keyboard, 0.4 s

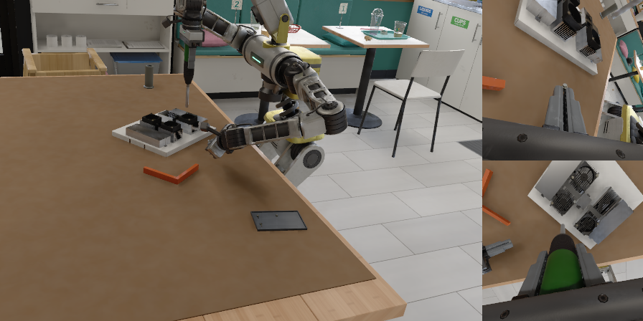R -127 511 1759, 0 100 0, -38 0 92, 37. L -20 730 1593, -35 48 80, 54 -59 59, 2. Base. Camera 818, 5 44 90, 99 -11 0

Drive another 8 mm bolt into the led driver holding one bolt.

R> d18 f3 s48 x37 L> a52 r16 w70 i2 e10 j29 z3
